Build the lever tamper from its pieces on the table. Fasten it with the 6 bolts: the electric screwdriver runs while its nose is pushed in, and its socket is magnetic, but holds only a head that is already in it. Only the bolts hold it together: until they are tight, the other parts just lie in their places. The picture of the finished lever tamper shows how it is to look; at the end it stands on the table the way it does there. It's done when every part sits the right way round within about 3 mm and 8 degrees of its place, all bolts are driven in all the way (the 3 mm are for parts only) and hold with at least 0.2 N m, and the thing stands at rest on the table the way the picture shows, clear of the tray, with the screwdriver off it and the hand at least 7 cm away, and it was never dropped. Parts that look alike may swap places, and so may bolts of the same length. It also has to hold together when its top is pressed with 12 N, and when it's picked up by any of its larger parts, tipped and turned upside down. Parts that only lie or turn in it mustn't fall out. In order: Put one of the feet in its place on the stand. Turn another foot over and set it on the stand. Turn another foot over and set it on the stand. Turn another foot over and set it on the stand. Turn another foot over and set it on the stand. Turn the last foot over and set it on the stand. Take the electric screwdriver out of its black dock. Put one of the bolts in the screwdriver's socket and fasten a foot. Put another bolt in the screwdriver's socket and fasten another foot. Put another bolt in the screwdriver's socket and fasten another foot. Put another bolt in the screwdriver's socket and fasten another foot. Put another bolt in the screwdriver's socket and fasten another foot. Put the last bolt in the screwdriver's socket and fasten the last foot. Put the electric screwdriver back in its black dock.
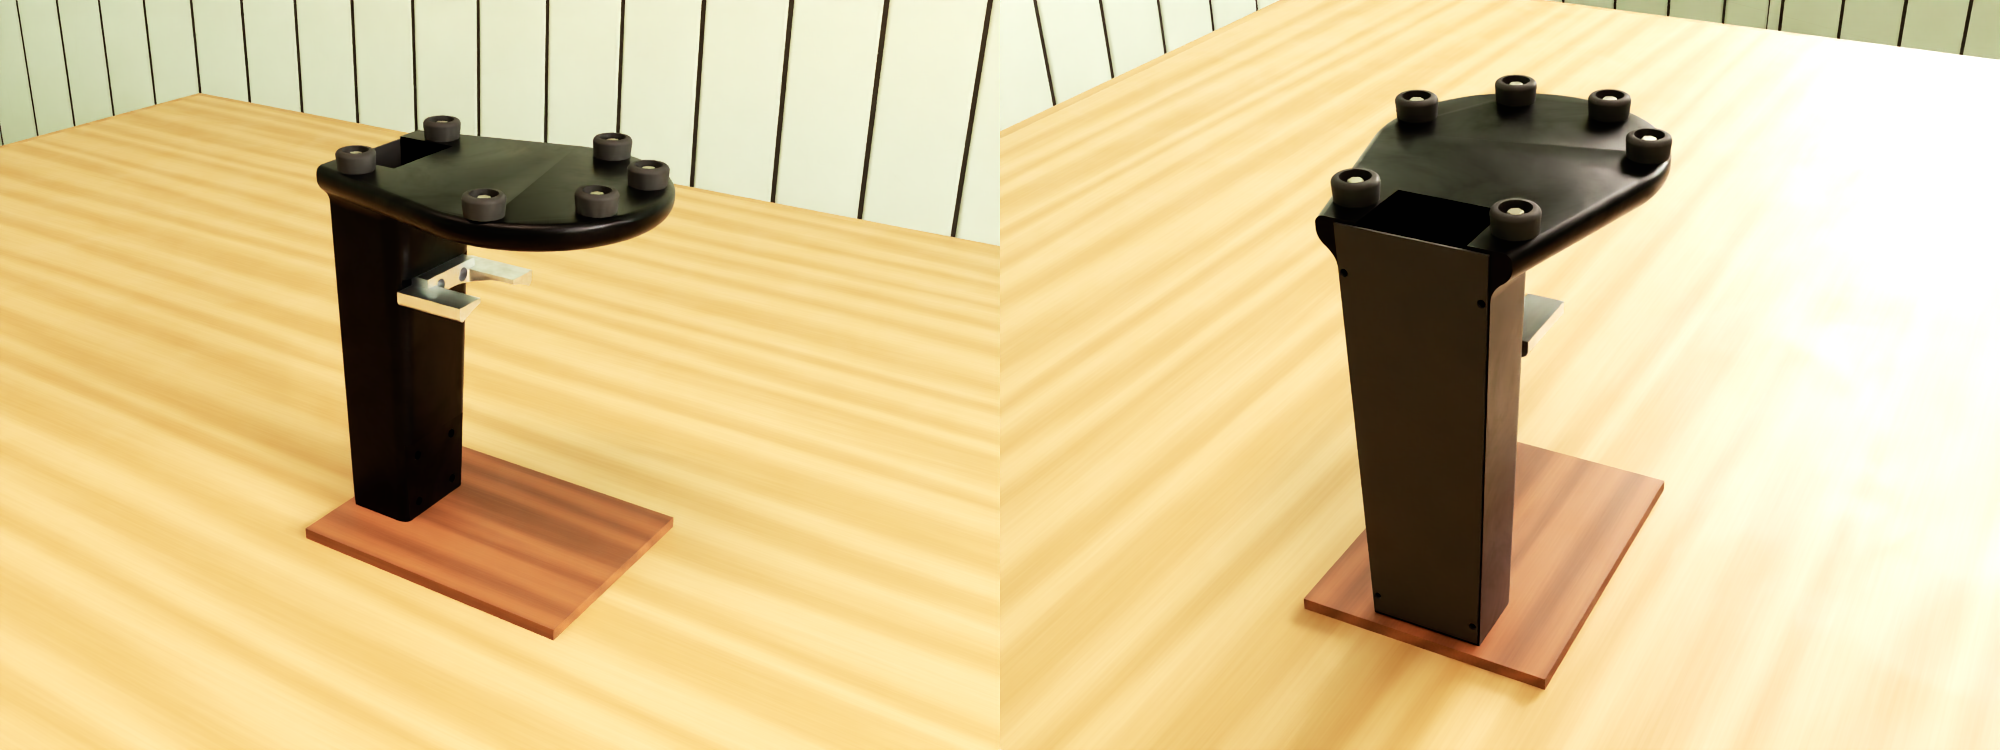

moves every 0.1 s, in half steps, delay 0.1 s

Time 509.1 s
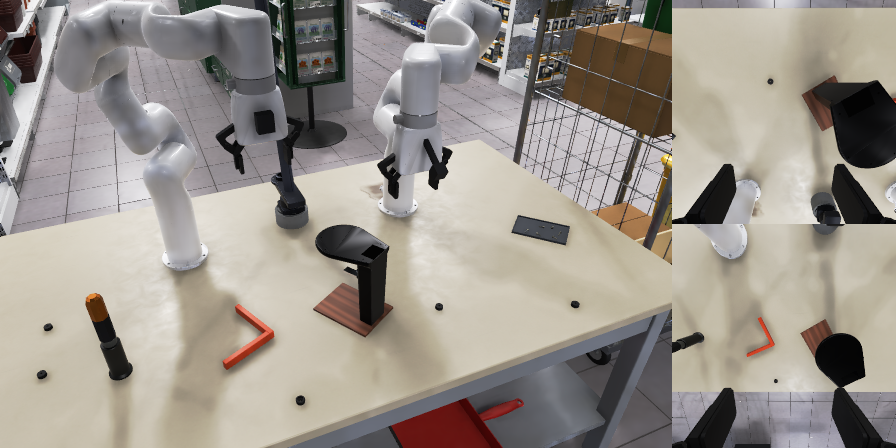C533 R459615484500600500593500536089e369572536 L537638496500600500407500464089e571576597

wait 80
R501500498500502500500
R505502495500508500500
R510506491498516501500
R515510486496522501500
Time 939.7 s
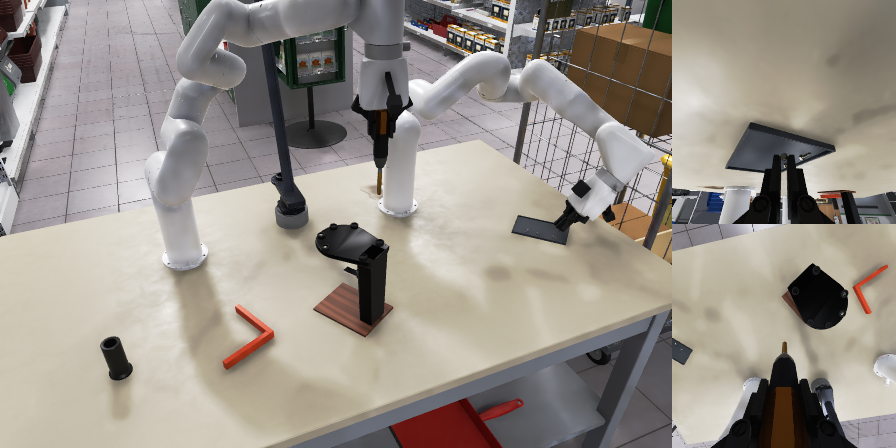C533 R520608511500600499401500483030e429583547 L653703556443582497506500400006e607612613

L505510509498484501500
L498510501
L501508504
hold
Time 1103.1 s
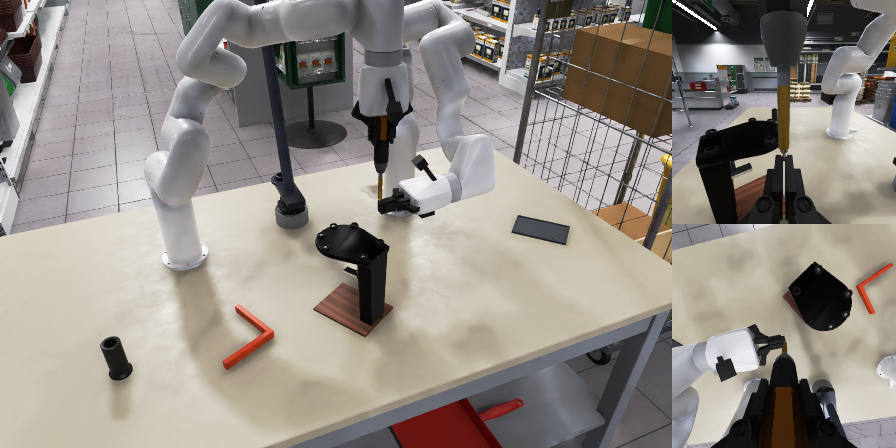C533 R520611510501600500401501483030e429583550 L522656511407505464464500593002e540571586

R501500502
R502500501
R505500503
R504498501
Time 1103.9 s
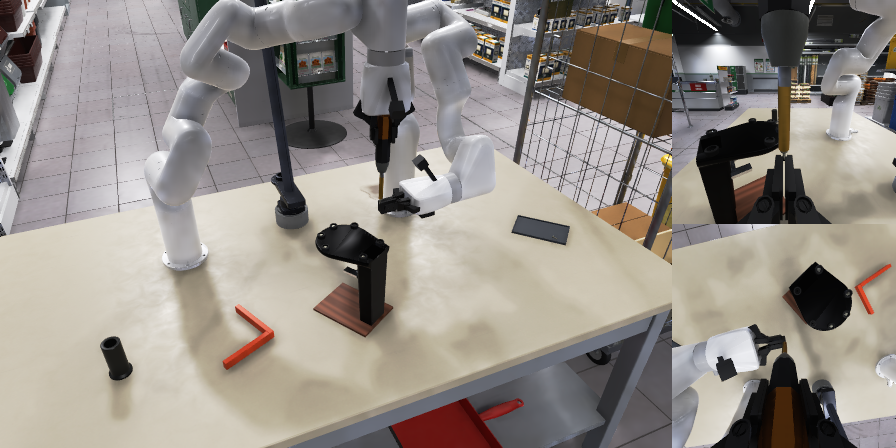C533 R521611511499600499401499483030e431585549 L522656511407504464464500593002e541571586

L498498501499500498500
L498498501501500496500
R504500501 L498500501504500491500
L500500500506500484500
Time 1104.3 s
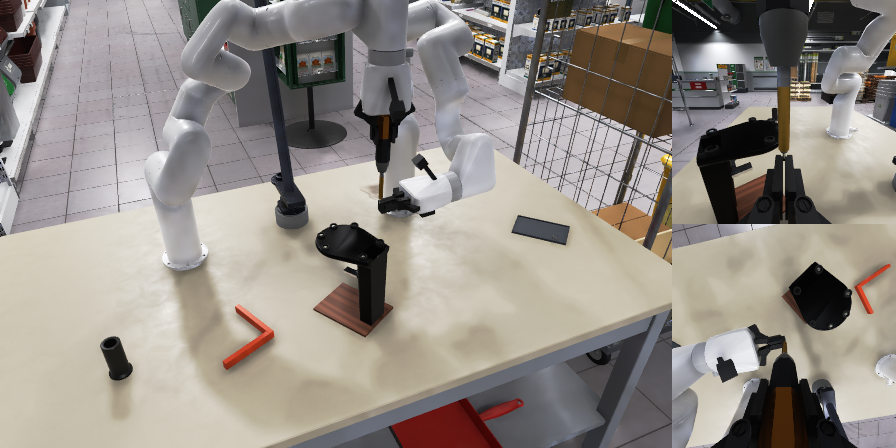C533 R521611511499600499401499483030e431585549 L522656511407506464464500593002e538571585

L500498500508502483500
R502498501501500496500 L499498498505502488500
L499498498502500493500
hold
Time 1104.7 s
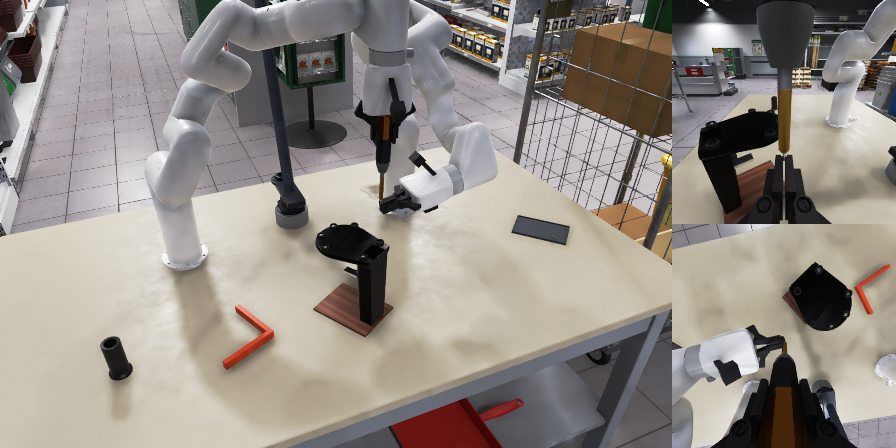C533 R521612511499600499401499483030e432585549 L523656511408517465464500593002e524573585

hold
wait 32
R502498501
R500498500501496498500
R500498500501490498500
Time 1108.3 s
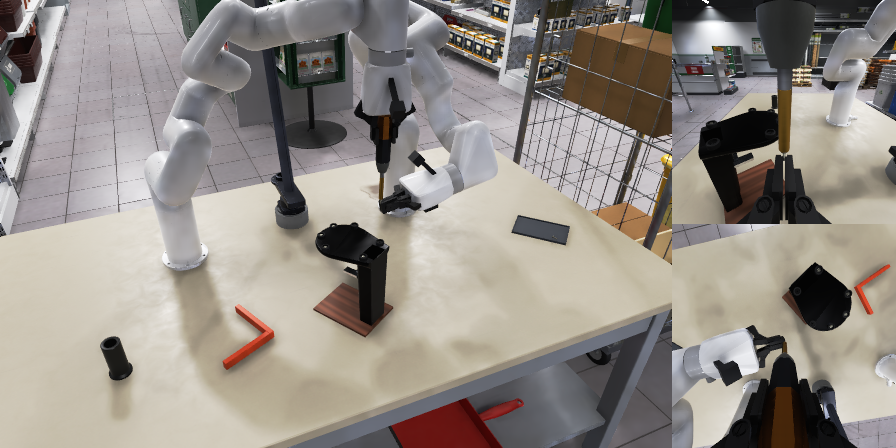C533 R521612511499600499401499483030e431585549 L523656511408518465464500593002e522573585

R498498499501486498500
R498496499501480498500
R497496497501468498500
R497498497501456498500
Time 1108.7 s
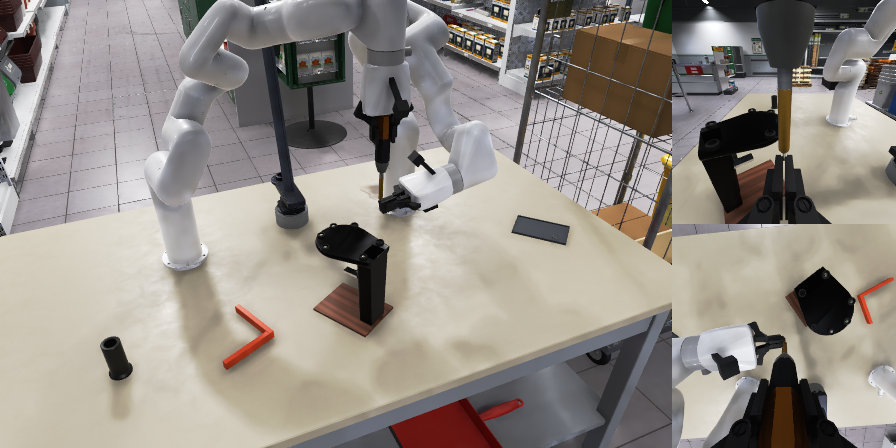C533 R520611510500600499406500466030e430584549 L523656511408518465464500593002e522573585

R498498499501446498500e487490489
R501498502500440500500
R501498502500440500500
R500500500499440498500
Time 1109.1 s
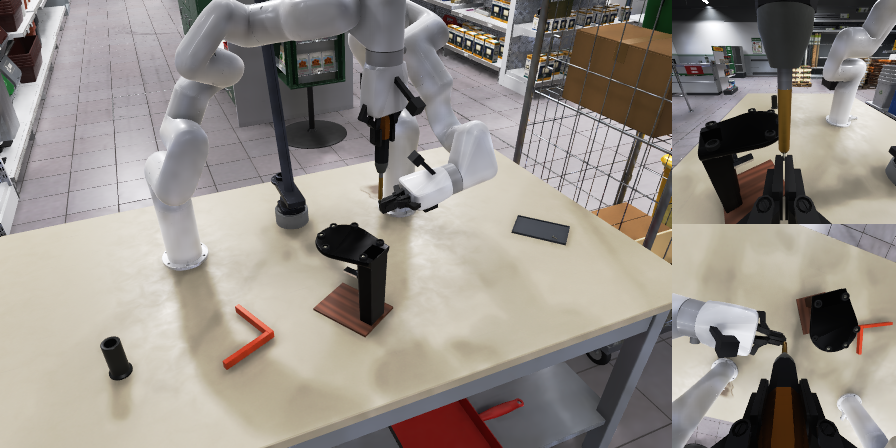C533 R520611511500600500429500429030e428582547 L523656511408518465464500593002e522573585

R499500498501440498500
R500500500502440499500
R500500500500438500500
R500500500499442498500
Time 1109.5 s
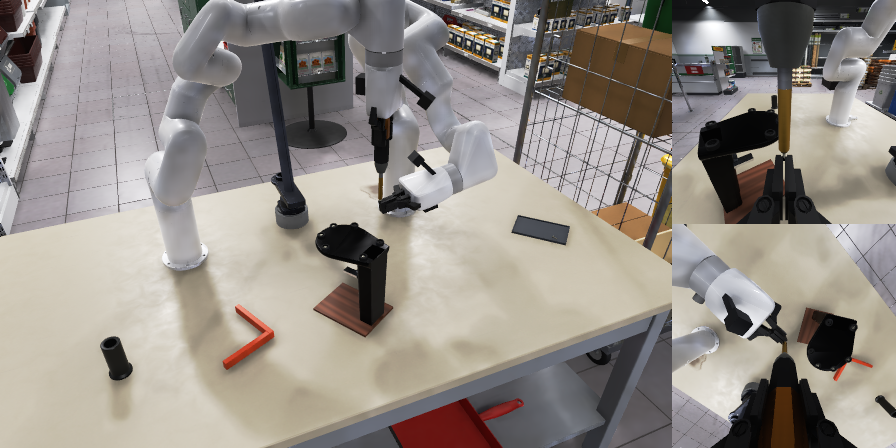C533 R520612510500600500469500405030e427582546 L523656511408518465464500593002e522573585

R498498501501448498500e489492491
R498498499502460499500
R498498499500478500500
R496496499500492500500
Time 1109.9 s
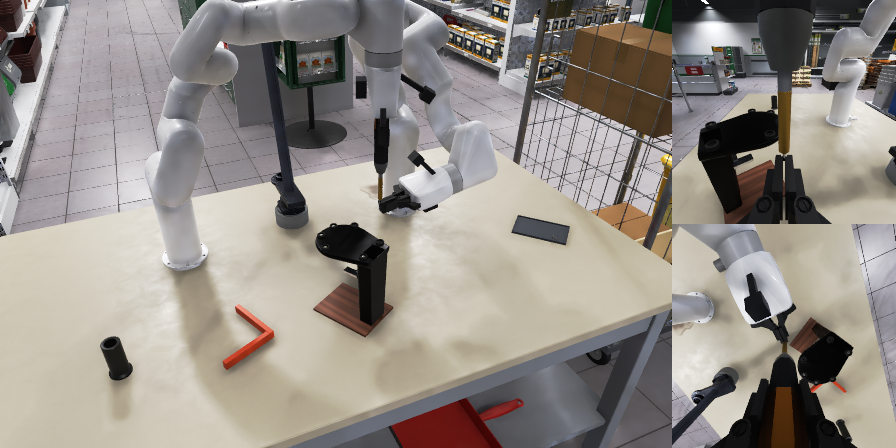C533 R520612510500600501497501400030e426581545 L523656511408518465464500593002e522573585

R493496498
hold
R497496497
R498496499
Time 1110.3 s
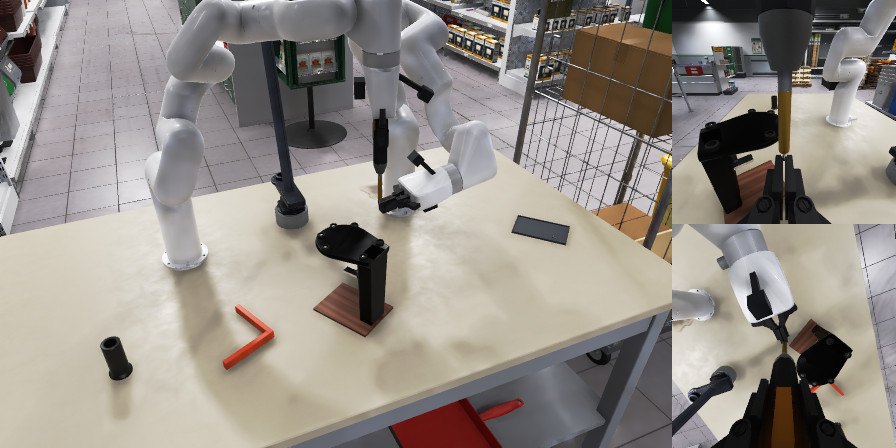C533 R519612510501600501499501400030e424580545 L522655511408518465464500593002e522573585

hold
hold
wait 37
R500498500
R502500501
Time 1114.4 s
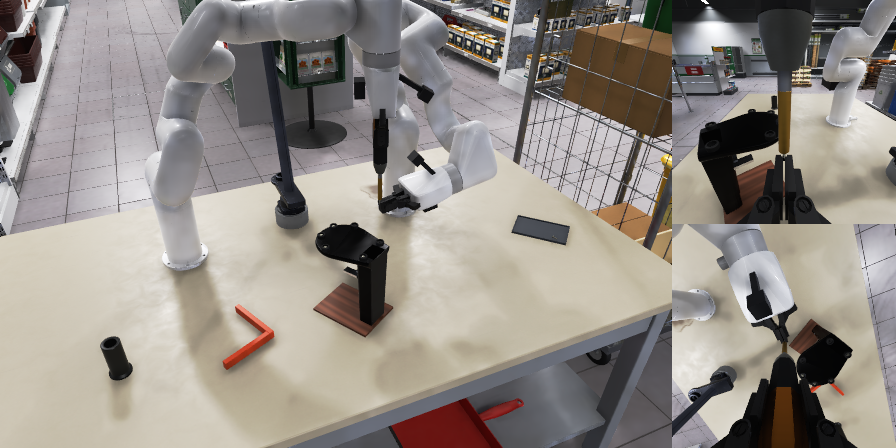C533 R519612510501600501499501400030e425580545 L522655511408518465464500593002e522573585

R504502501 L501502502499500498514
R502502501 L501502502500500500503
L502500501
R496498501 L507500502
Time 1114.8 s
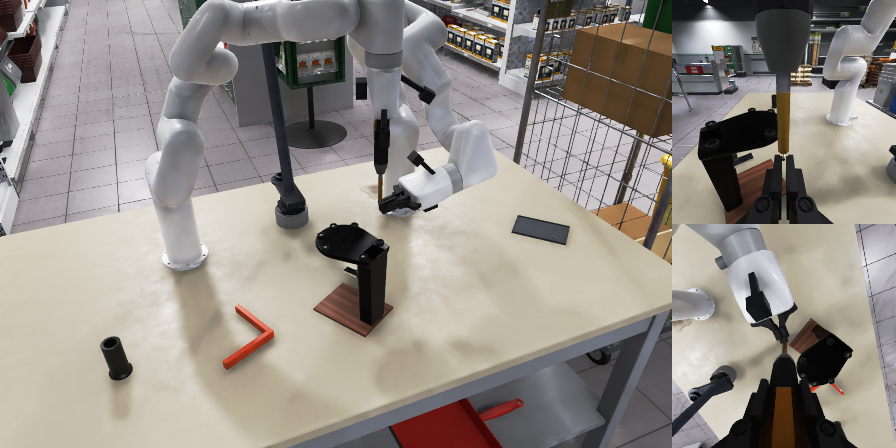C533 R520612510500600501499501400030e426581545 L523656511408518465464500593010e522573585

R491500496500502500500 L514502507499502498500
R482500488500506500500 L525506510497502495500
R472502481500512500500 L541510514493502489508
R461506471500522500500 L558516522490504480500
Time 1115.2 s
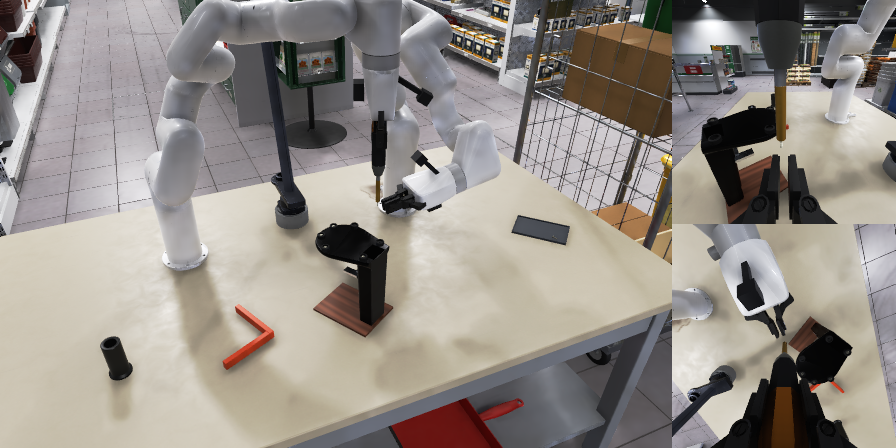C533 R517613509500600501497501400030e424579545 L526657513408519465465501594008e525573584

R455510464500530500500e448476485 L571522526486506473500e523496500
R453512463500532500500 L580528526482510465500
R458510468500528500500 L588532528479512460500
R471506479500520500500 L593532529478516458500
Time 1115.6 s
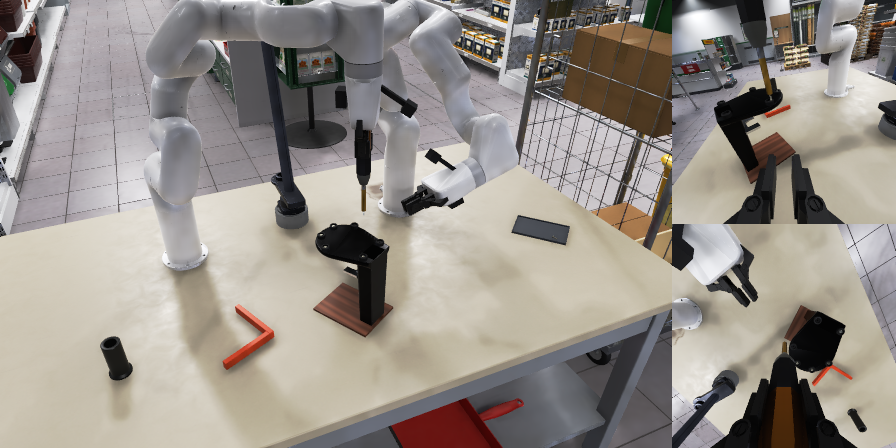C533 R507615501501600500474501403030e411573542 L543662519413536467473521594016e531572583

R487498489500512500500 L595532530480518458500e533494508
R493498496 L592532527482520457500
L590530527483522459500
L593526531482524457500
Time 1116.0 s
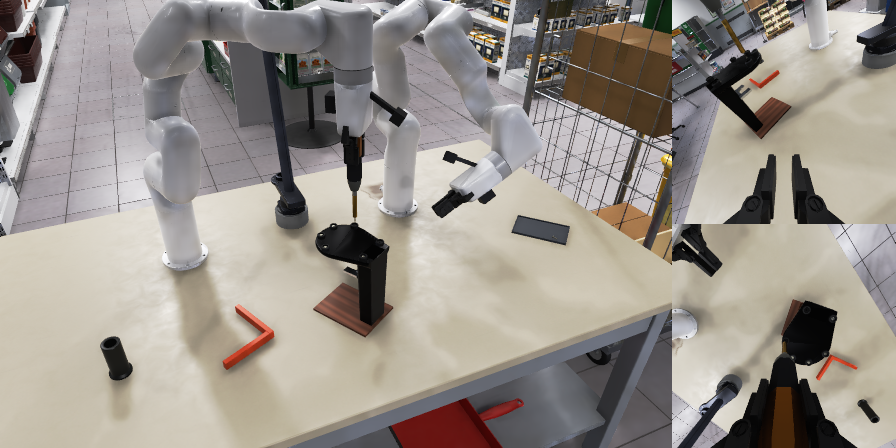C533 R504616499501600500467501406030e409573541 L561668525421554470491539592016e537571585

L594528533484526457500
L589528530487526460500
L588530528490528461500
L592532525489530459500
